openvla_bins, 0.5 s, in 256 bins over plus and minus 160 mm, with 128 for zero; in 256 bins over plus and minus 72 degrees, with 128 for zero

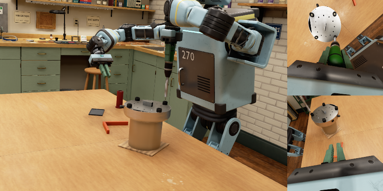R -183 -101 1661, 36 80 -48, -84 6 -54, 11. L 112 -163 1448, -8 97 24, 48 -17 86, 35. Base. Camera 572, 8 -97 -24

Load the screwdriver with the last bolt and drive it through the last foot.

128 128 128 128 128 128 26 127 135 130 128 128 128 57 128 128 128
